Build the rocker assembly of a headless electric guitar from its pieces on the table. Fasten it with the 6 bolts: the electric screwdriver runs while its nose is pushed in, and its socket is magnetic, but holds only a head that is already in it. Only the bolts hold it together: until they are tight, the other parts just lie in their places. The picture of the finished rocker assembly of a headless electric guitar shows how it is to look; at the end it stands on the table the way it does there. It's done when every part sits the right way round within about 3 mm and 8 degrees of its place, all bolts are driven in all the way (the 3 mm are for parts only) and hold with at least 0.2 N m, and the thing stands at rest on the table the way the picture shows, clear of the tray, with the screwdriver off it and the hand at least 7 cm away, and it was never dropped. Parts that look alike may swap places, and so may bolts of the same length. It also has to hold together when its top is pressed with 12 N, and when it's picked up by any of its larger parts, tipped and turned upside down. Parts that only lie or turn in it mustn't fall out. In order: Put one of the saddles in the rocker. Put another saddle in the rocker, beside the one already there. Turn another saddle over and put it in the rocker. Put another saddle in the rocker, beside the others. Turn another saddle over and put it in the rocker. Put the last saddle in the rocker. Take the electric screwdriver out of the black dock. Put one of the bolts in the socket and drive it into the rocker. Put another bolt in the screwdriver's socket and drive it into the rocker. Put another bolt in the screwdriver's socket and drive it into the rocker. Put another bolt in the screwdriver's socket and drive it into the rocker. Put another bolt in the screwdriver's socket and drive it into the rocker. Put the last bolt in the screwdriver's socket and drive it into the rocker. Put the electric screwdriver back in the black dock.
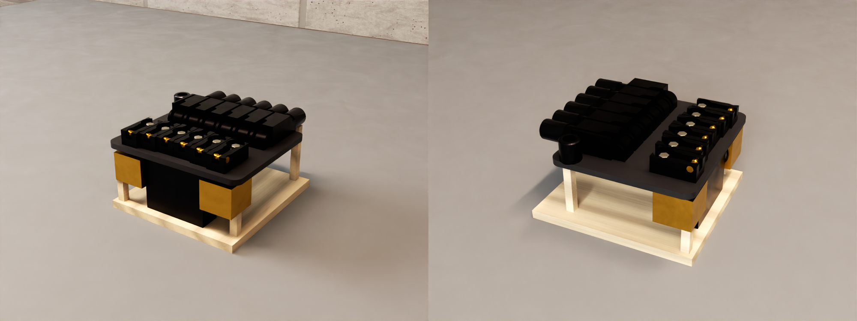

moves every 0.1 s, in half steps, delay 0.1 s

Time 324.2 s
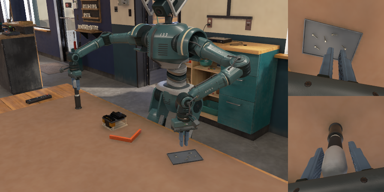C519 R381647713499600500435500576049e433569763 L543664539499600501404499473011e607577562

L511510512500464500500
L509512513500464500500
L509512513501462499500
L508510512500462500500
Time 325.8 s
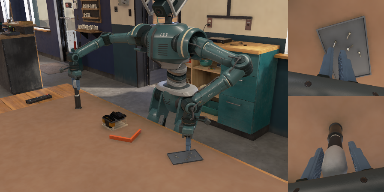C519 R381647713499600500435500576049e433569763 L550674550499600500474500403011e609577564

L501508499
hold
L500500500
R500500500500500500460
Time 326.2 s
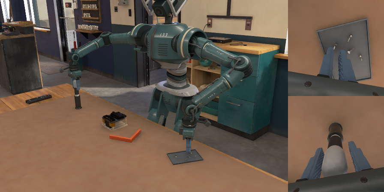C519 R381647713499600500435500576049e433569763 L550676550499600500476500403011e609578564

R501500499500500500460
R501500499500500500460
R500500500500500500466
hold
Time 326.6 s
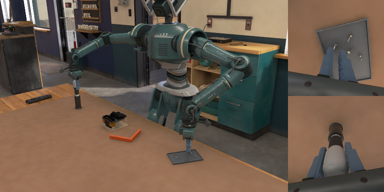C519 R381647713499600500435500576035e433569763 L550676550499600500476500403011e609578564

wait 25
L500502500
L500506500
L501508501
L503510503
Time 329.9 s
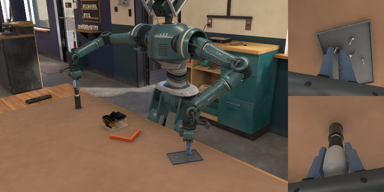C519 R381647713500600499435500576035e433569763 L551679550499600500475500403011e609580564

L501510499
L501510499
L500500500
hold
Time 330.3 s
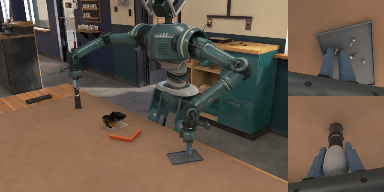C519 R381647713500600499435500576035e433569763 L551680550499600500476500403011e609581564

hold
hold
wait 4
L501500499501500501489
hold
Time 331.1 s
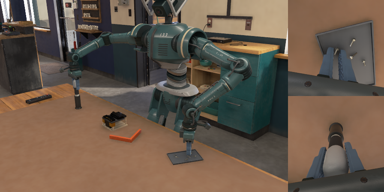C519 R381647713500600499435500576035e433569763 L551680550499600500475500403011e609581564

hold
hold
hold
hold
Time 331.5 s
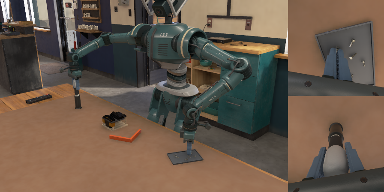C519 R381647713500600499435500576035e433569763 L551680550499600501476500403002e609580564

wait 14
R500498500
R500490500 L500494500
R500478500 L499486501500498500500
R499460499 L496478504503496500500
R500446497 L491476508506492500500
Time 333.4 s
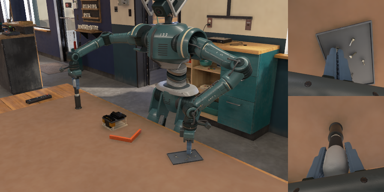C519 R381645713500600500435500576035e433569763 L551679550499600501476500403002e609579564

R500434497 L481476515510486502500
R501430499 L471480521514478504500
R500428500 L463486528518472502500
R503432497 L459490532521470502500
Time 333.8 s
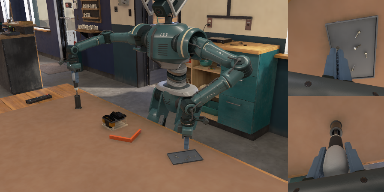C519 R381632713499600499435500576035e434566765 L547674553497600507486507401002e609579564

R508438490 L454490536523470501500
R517448477 L454490536521470500500
R535462458 L457490533523470498500
R551474443 L460490533523470498500
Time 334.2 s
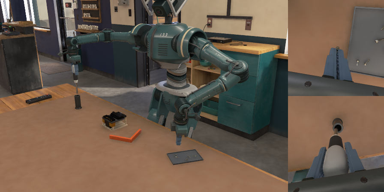C519 R383620710499600500435500576035e435565765 L538672561493597521508522403002e605584563

R564486434 L459490532524470497500
R569492427 L459490532523472495500
R572494421 L459492532524472494500
R572492419e475498463 L460494533524472494500
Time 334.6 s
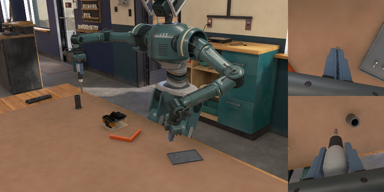C519 R395616697499600500435500576035e432565763 L529669568490593536529537412002e601590563

R575490419 L463492536523472493500
R578490419 L461490538525472491500
R579494420 L459490535525474491500
R576492420e469502433 L456488529525474488500
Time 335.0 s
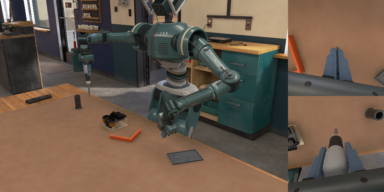C519 R411614680499600500435500576035e427566753 L520668576486586549548549428002e596595564

R572492419 L459490529525474488500e470530500
R572492419e470498416 L460492531526476487500
R572494421 L460492531526476487500
R570488423 L459486529526476487500
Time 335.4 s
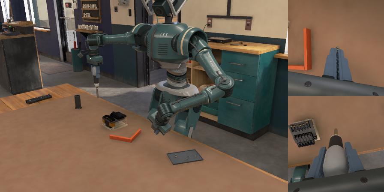C519 R427614663500600500435500576035e420567737 L511666582483577562565556448002e590602564

R572494424 L460488533526478484500
R569496421 L460488533526480484500
R571496420 L459488532528480483500
R573494420e508494396 L459490532526480482500
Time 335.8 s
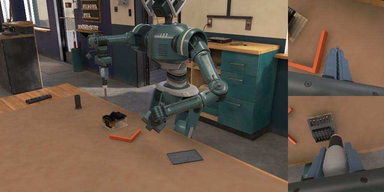C519 R442612646499600500435500576035e417567717 L502662589480566572578556471002e583607565

R575492419 L460490531526482482500
R572494419 L462488529526482482500
R572494421 L460488531526484482500
R567492428 L460486531528484480500
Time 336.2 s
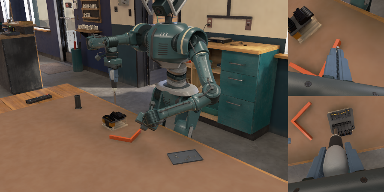C519 R457611629499600500435500576035e420566694 L494660595478553581588548493002e576611568

R555498445 L460486531528486480500
R540506461 L460486531527486479500
R521512478 L460484531528488477500
R506514492e505500493 L459484529528488477500
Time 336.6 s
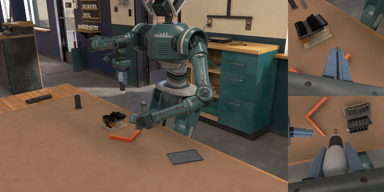C519 R469611617499600500435500576035e427566678 L485657601476540588594534511002e568615571

R499510499 L460486528528490477500e460514512
R500504500 L462488529527492479500
L465490529525494480500
R500496500 L466486531521494481500
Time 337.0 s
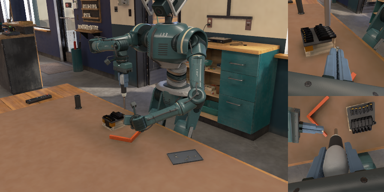C519 R470614616500600500435500576035e428567677 L477654607475525593596514522002e560619574

L473492535515496487500
L478496536509498492500
L487502528
L493502517
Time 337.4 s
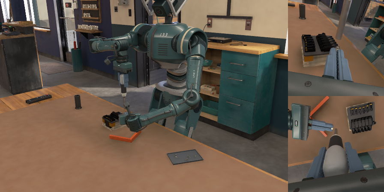C519 R470614616500600500435500576035e428567678 L470652614474516595597501526002e554621577

hold
L500500503
hold
hold
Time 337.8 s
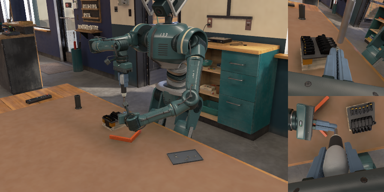C519 R470614616500600500435500576035e428567678 L470652616474516595597501526002e554621578

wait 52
R500502500
R500508500
R499512501
R499512501
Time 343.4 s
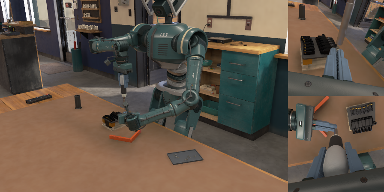C519 R470615616500600500435500576035e428568678 L470652616474516595597501526002e554621578

R499510501 L500498500
R499508501
R499508501 L500498500
R499510501 L500496500503500500500
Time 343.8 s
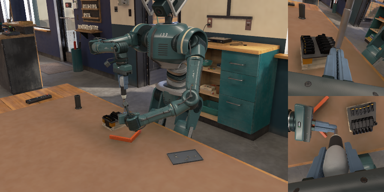C519 R469617616500600500435500576035e427569678 L470653616474517595597501526002e554621578

R500512500
R500512500
R500512500
R500512500
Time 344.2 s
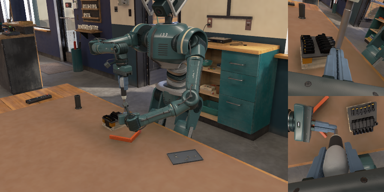C519 R470618616500600500435500576035e427570678 L470653616474517595597500526001e554621578

hold
hold
R499504501
R499500501
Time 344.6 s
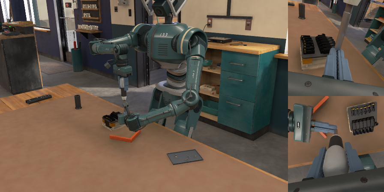C519 R470619616500600500435500576035e428570678 L470653616474517595597500526002e554621578

R501498501e500492500
R501500501
R501502501
hold
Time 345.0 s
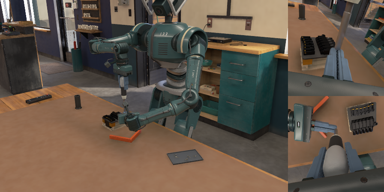C519 R470618616500600499435500576035e427569678 L470652616474516595597501526002e554621578

hold
hold
hold
hold
hold
L500498500
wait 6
L500498500500500500514
L500498500500500500509
hold
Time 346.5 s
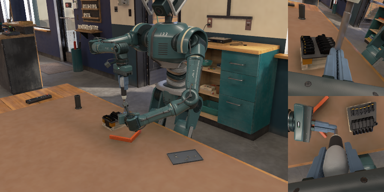C519 R470618616500600500435500576035e427569678 L470653616474516595597500526002e554621578

hold
R500500500
R500494500
R500488500
R501480499
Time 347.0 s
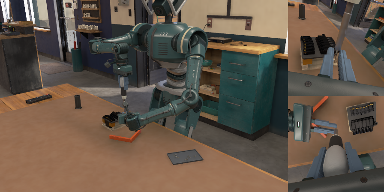C519 R470618616500600500435500576035e427569678 L469652616474516595597501526011e554621578

R501476499
R499480499
R499486499
hold
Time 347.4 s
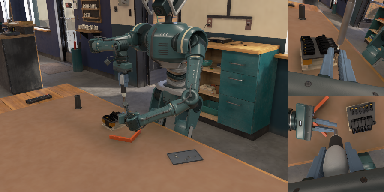C519 R470614616500600500435500576035e427567678 L470652616474516595597500526011e554621578

hold
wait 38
R499498501 L501500499
R494500505 L502500493
R488500511 L508498485
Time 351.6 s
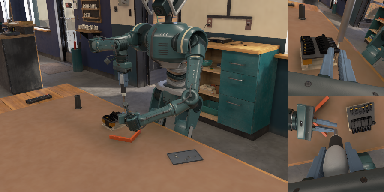C519 R470613616500600500435500576035e427566678 L470652616474516595597500526011e554621578

R481502517 L516498472496500498500
R473502524 L529504460489500494500
R468504527 L544510447479498489500
R466502528 L557516441474498486500
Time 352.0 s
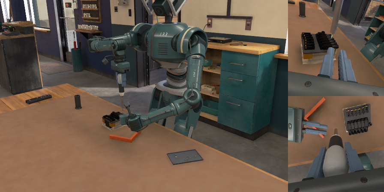C519 R466614619500600500435500576035e425567682 L473653611475520595597499526011e557619576

R465502529 L565520438471496483500
R466504531 L568520438468496483500e563462459
R465506529e485498540 L570520440467496481500
R465504527 L570518440467496481500
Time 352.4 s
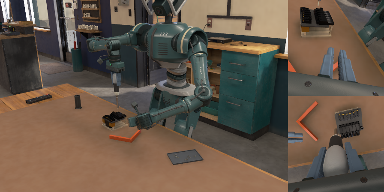C519 R458615625500600499435500576035e422568691 L486657598476542587595494529011e569612568

R463502525 L570518437467496481500
R463504525 L570518434465496483500
R463504528 L570520434467494484500
R466502528 L571524436467494484500
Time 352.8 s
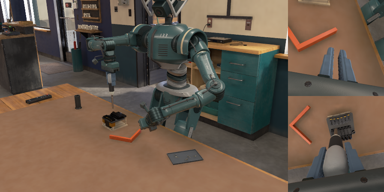C519 R451616631500600500435500576035e419568699 L501661585480565573593489535011e582603562

R466502528 L572524440467494484500
R466506525 L572522440467492484500e547450495
R471510521 L574520439465492486500
R479516516 L574518436465492486500
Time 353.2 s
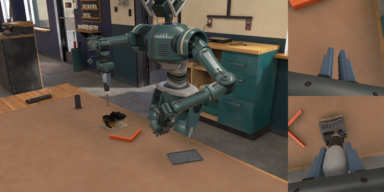C519 R443617637500600500435500576035e418569708 L516666572485583554590488542011e592594561

R488522511 L573516437465492486500
R495524507 L571514436465492486500
R497526503 L573514431465492488500
R497524503 L571514430465490488500
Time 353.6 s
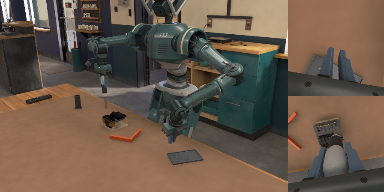C519 R440622639500600500435500576035e418570711 L531669558492595530586491550011e601585561

R499520501 L569514433467490490500
R500516500 L558518442471492491500
R501512499 L546522456478494493500
R501508499 L531524472485496495500
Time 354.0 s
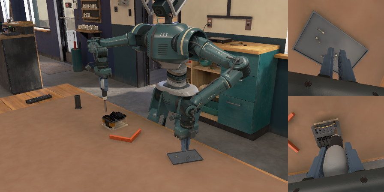C519 R440627640500600500435500576035e418573712 L545673544498600506582498557011e607578562

R500506500 L515518487
L504512499
R499500501
hold
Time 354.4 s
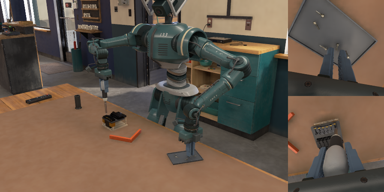C519 R440629640500600500435500576035e418574712 L549677541500600500581500559011e607578563

L500500500
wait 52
R503500500
R504502499
R503504497
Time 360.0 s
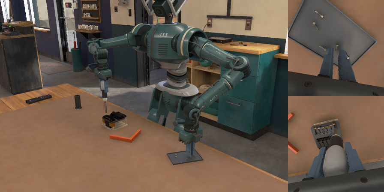C519 R440629640500600500435500576035e418574712 L549677541500600500581500559011e607579563

R501504499
R500506500
R501506501
R500506500
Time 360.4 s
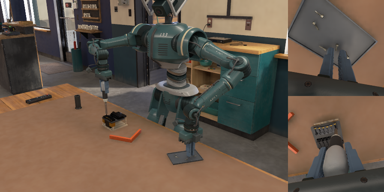C519 R440630639500600500435500576035e418574711 L549677541500600500581500559011e607579563

R500498500
hold
hold
hold
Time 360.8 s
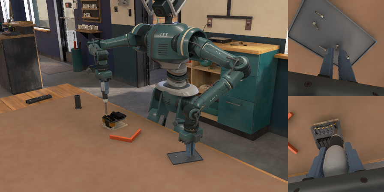C519 R440630639500600500435500576035e418575712 L549677541500600500581500559011e607579563

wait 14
R501498499
R501496499
hold
R501500499
